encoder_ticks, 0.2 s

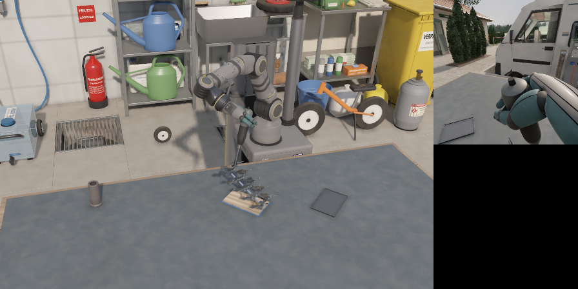R joints 62 21 9 75 60 93 -42, 425 -211 1088, 9 74 -67, 99 1 14, 0, tips 13 31 103, 17 45 104, 4 41 104. Torso joints 429. Base. Camera 1726 -732 1843, -82 24 -52, 28 96 1
2757,2282,2150,2898,2728,3102,1570,0,13,31,103,17,45,104,4,41,104,429,0,0,2048

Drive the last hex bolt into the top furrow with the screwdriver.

2778,2246,2131,2925,2771,3076,1685,0,13,34,103,17,41,103,4,41,104,429,0,0,2048
